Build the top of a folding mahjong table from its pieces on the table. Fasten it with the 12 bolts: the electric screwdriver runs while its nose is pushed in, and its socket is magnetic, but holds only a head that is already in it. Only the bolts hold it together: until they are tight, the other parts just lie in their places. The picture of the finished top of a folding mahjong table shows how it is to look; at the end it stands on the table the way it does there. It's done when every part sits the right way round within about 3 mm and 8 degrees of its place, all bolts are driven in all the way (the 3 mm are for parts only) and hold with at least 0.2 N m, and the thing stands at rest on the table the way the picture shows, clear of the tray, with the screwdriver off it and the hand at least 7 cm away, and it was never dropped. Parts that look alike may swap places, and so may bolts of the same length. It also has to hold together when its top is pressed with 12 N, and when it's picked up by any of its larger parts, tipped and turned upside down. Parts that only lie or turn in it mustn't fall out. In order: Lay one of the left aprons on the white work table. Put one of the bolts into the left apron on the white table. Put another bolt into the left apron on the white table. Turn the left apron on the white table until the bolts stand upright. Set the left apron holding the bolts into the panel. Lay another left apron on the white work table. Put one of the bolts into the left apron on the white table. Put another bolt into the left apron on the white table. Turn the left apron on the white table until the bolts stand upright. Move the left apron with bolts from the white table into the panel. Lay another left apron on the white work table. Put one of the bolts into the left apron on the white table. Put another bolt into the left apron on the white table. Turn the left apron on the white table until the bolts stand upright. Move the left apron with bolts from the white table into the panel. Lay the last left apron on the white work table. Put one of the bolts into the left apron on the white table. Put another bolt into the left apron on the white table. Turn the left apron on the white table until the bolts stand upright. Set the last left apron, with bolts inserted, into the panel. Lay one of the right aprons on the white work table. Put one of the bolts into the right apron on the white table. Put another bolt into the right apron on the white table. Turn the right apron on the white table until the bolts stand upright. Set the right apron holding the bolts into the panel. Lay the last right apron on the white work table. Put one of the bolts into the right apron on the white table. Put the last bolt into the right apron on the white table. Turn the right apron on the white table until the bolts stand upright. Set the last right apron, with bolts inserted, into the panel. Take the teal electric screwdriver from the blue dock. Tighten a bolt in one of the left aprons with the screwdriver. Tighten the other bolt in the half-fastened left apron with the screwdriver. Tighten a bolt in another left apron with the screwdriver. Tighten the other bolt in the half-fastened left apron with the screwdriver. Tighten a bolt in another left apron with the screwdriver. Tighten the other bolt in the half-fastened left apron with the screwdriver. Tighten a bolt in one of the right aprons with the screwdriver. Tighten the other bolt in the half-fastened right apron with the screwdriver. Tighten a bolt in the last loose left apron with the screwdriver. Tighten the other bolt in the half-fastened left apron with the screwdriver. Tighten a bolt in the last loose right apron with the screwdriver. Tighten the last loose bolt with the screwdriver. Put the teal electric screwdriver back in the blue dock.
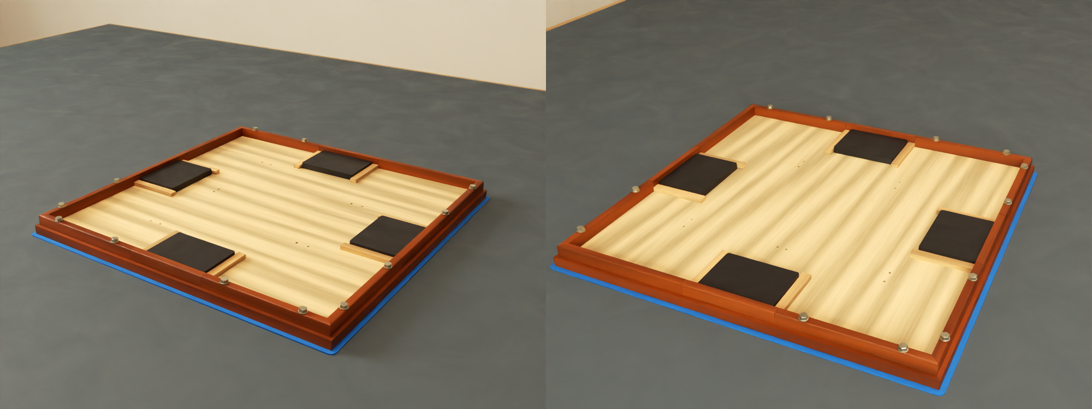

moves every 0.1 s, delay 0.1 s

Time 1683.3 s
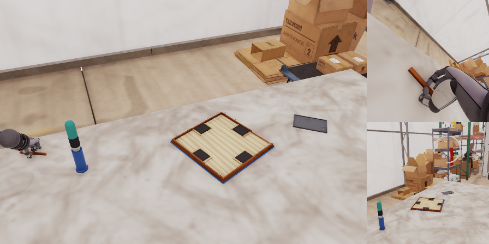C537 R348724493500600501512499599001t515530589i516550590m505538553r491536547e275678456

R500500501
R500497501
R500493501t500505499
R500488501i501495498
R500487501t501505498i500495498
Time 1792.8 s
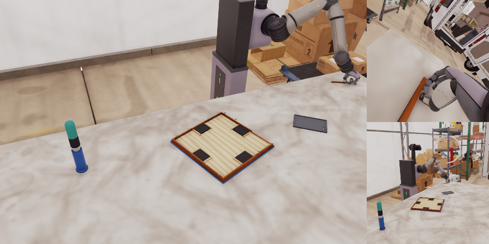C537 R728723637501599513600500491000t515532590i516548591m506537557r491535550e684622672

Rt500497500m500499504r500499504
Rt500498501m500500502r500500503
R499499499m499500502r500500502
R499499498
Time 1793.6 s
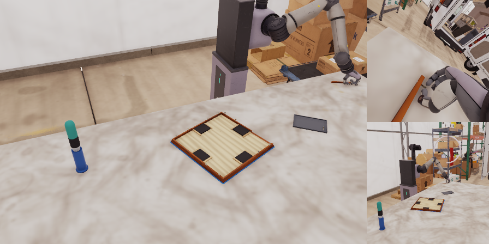C537 R728723635501599513600500491004t515527591i515551591m505536562r491534555e684622671

R498499493
R499499495
hold
hold
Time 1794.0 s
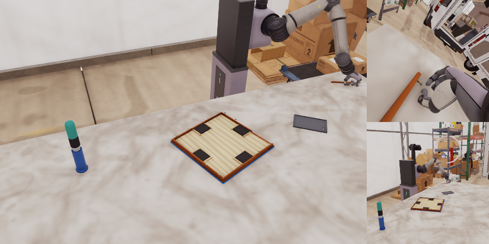C537 R728723632501599513600500491004t515527591i515551591m505536562r491534555e685622668

hold
Rt500506500i501496501
hold
Ri501495500
Rt500504500i500495500
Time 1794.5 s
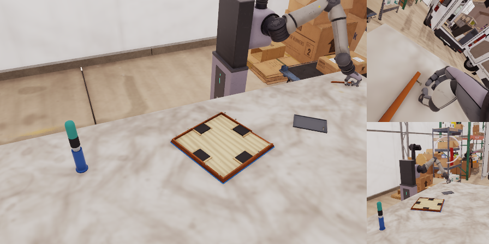C537 R728723632501599513600500491000t515532591i516548592m505536562r491534555e685622668

Ri500495499
Rt500504499
Rt500502498
R499499501t500503498i501496498m500500498r500500498
R499499502m501500497
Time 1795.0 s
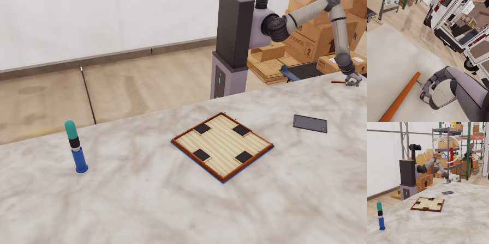C537 R728723632501599513600500491000t515535591i516544592m505536562r491534555e685622668

R499500504r500500498
R499500506m500500497r500500498
R499499507r500500498
R499499507m500500498r500500498
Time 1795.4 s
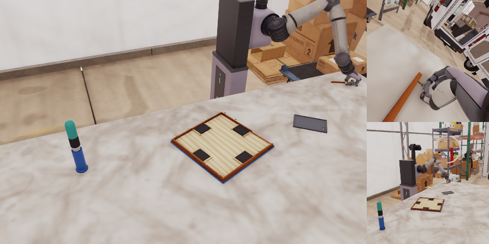C537 R728723634501599513600500491000t515535590i516544592m505536558r491534552e685622670

R500499507m500501498r500501498
R500499506
R500499506r500501499
hold
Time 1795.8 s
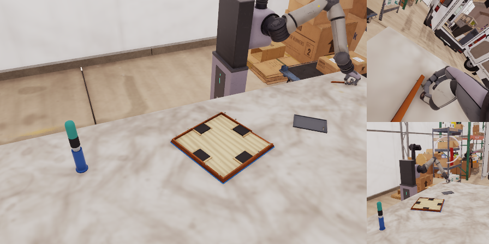C537 R728723635501599513600500491000t515535590i516544592m505537556r491535550e684622671

R499499504
R500499502
R500499500
R500499498
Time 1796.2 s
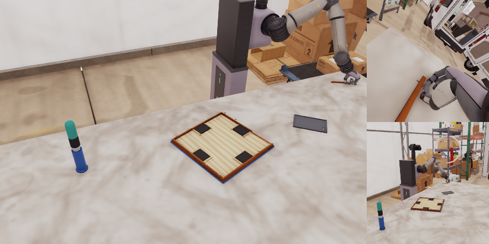C537 R728723636501599513600500491000t515535590i516544592m505537556r491535550e684622671

hold
hold
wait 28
R499498500
R498492499
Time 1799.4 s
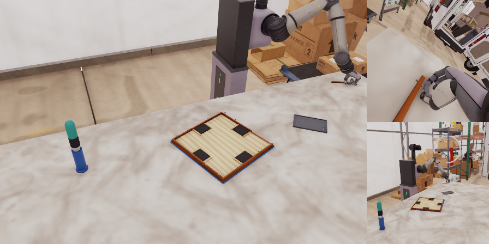C537 R728723636501599513600500491000t515535590i516544592m505537556r491535550e684622671

R496487495500504500500
R492483486500512500500t500499499i500500499m500500502r500499501
R487484474501522500500t500495500i499505500m500500505r500499504e493488498
R481489462502532500500t500493500i499508500m500499506r500499505
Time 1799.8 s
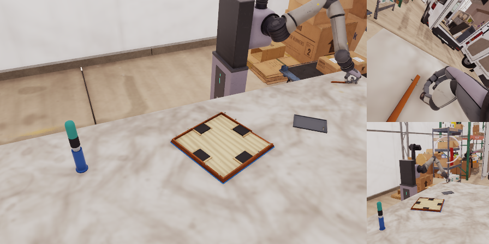C537 R726718631502599513598501479000t514533590i516545591m505537558r492534551e682618670

R477495455502538500500i499507500r500499504
R475498451502541500500m500500502
R474499450502542500500r500500501
R471499451502542500500t500499500e502499486
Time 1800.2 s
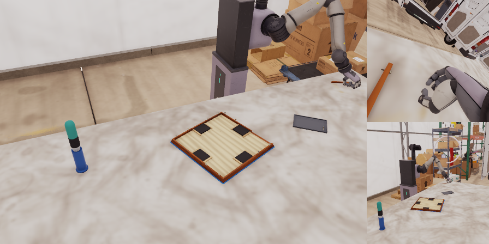C537 R718717615509599514578502437004t514528590i515552591m505536562r492534555e682616666

R467499452502542500500
R464498454501542500500
R462498454501542499500
R461499455501542499500
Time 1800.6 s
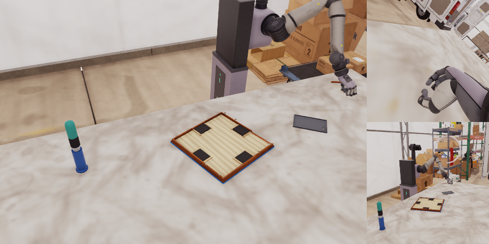C537 R707717598515598510537504407005t514527590i515552591m505537562r492534555e682615660

R460499455501542499500
R459499457501541499500
R457499460500541498500
R454499462500542498500
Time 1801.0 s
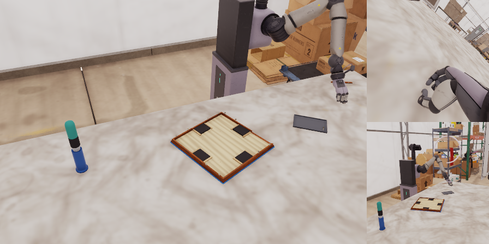C537 R693717582520598503488506401005t514527590i515552591m505537562r492534555e681615650

R454498464500542498500
R454498463500542498500
R456498462500542498500
R459499460500542499500e492508463
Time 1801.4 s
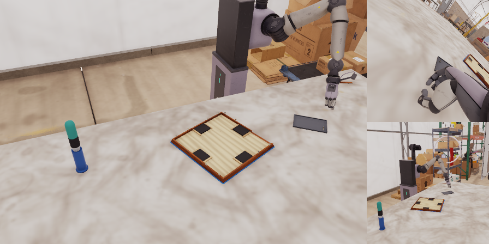C537 R679717571522597494447507416005t514527590i515552591m505537562r492534555e680615643

R462499459499541499500
R465499458499541499500
R467498460499539498500
R472499465499534498500
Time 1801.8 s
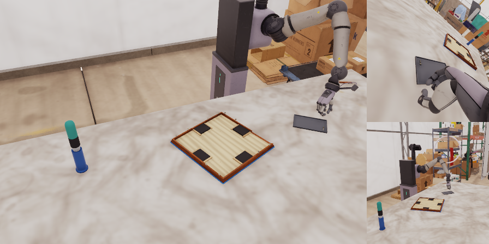C537 R666717554517597483410508457005t514527590i515552591m505537562r492534555e677620626

R477499472499527499500
R483499480499519500500
R489499487499512500500
hold
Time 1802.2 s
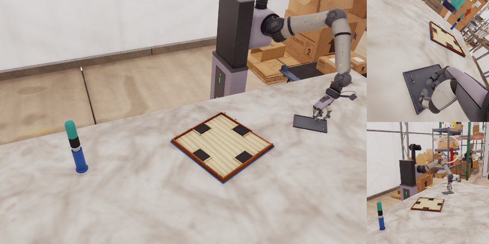C537 R659717546513597479402509481005t514527590i515552591m505537562r492534555e675624619

hold
R499499501500501500500
R500499501
hold
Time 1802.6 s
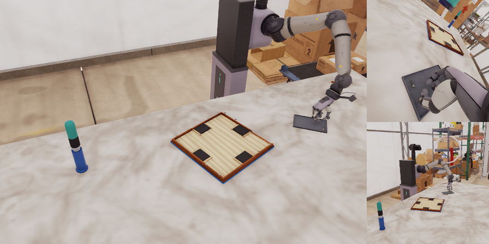C537 R659717545513597478402509485005t514527590i515552591m505537562r492534555e674626618

hold
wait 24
R500502496500502500500
R501505490500504500500
R501511485500506500500
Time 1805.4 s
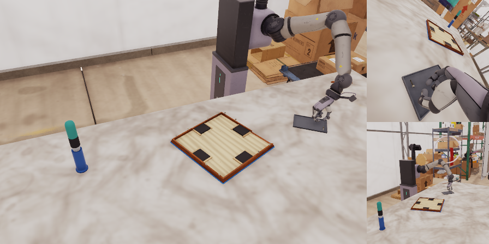C537 R659717544512597478401509486005t514527590i515552591m505537562r492534555e674627617

R502516483500507500500e493522480
R501515486499506500500
R501511492
R500506498
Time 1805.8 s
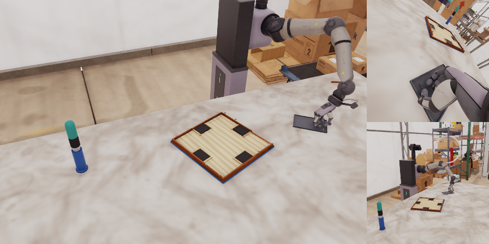C537 R659722539511597477401509493005t514527590i515552591m505537562r492534555e673633612

R500504501
hold
Ri499501502
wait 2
Rt500500501i499502502
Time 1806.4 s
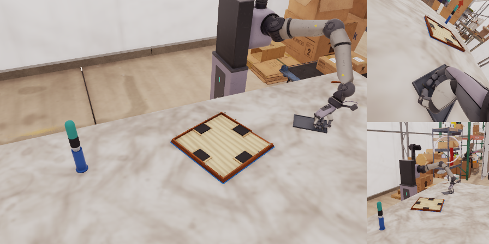C537 R659723538510597476401509494004t514528590i515551591m505537562r492534555e672634611

hold
R501503501i499503502
R501502501t500499501i499503503
R501501501t500501500i499501501
Rt500503499i500498500m500500499r500500499
Rt501506497i501495498m500500497r500500497
R501500501i501494498
Rt501504499m500500497r500500498
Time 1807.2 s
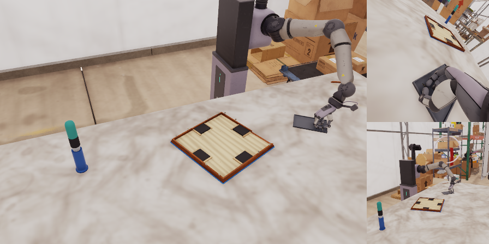C537 R659723538510597476401509494000t515532589i516548590m505537560r492534554e673634611

R500499501t500503500i500497500m500500497r500500498
Rr500500498
R499500501m500500497r500500498
Rt500501500i500499500r500500498
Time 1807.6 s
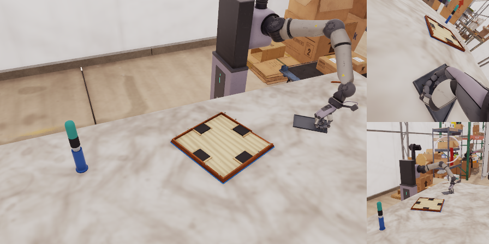C537 R660723538510597476401509494000t515534589i516545590m505537556r492534551e673634611

Rr500501498
Rt500500501i500500501r500501499
R500501501t500499501i500501501m500500501r500501501
Rm500500502r500500502
Rm500500503r500500502
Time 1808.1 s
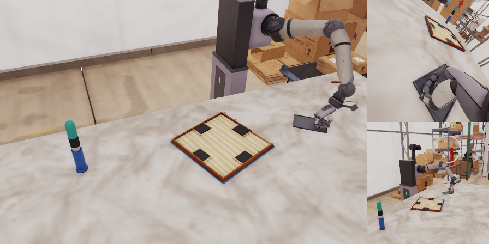C537 R660723538510597476401509494000t515533589i516545590m506537556r492535550e673634611

Rm500500503r500499502
R499500501m500500503r500499502
Rm500500501r500500501
Ri500501500m500500498r500501499
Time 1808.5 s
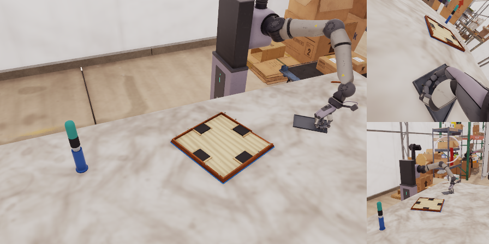C537 R660723538510597476401509494000t515533590i516545590m506536559r492534552e673634611

R500501501i500500501m500500503r500500503
Rt500503499i500498500m500500502r500500502
R500500501m500501500r500500499
Rm500500498
Rm500500497
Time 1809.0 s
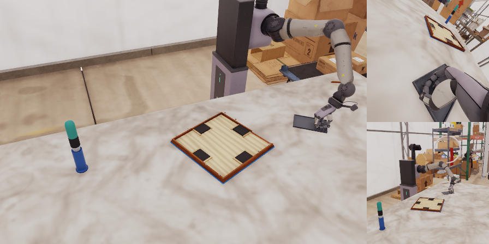C537 R659723538510597476401509494000t515534589i516545590m506537560r492535553e673634611

Rr500500498
Rm500500498
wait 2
R500498501
R500496501
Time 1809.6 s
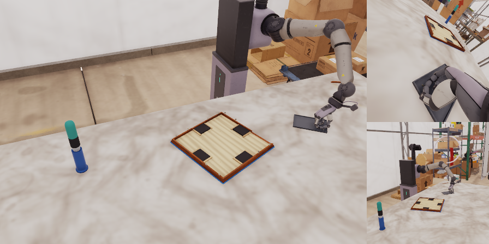C537 R659723538510597476401509494000t515534589i516545590m506537557r492535550e673634611

R500494501
R500492501t500503499i501497499
R499492501t500504498i501496498m500501499r500501499
R500494501t500505498i501495498m500500498r500501498
